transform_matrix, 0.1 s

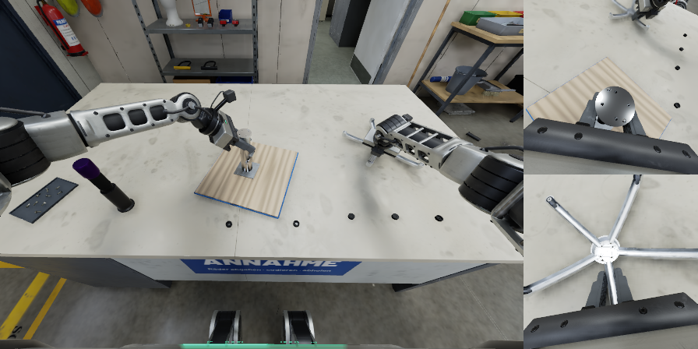R 648 -440 16, 44 -37 -82, -64 -77 0, 16. L 564 41 125, 22 -67 -71, -95 -31 0, 34. Base. Head 0 50. Camera 118 0 512, 64 0 -77, 0 -100 0
right matrix: 0.629 -0.643 0.437 0.648 -0.528 -0.766 -0.367 -0.440 0.571 0.000 -0.821 0.016; gripper: 0.016
left matrix: 0.220 -0.951 0.217 0.564 -0.674 -0.309 -0.671 0.041 0.705 0.001 -0.709 0.125; gripper: 0.034
base: 0.000 0.000 0.000
head: 0.001 0.873

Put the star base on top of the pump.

right matrix: 0.629 -0.643 0.437 0.647 -0.529 -0.766 -0.366 -0.440 0.570 -0.001 -0.822 0.017; gripper: 0.000
left matrix: 0.219 -0.951 0.218 0.563 -0.670 -0.309 -0.675 0.042 0.709 0.002 -0.705 0.125; gripper: 0.000
head: 0.001 0.872
